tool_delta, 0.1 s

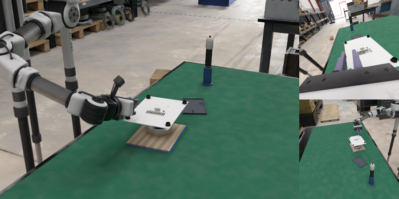R -62 515 1159, 44 25 86, 89 0 -45, 20. Base. Camera 670, 0 40 92, 100 1 0

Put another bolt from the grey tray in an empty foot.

R533515537503482499500 B500500500
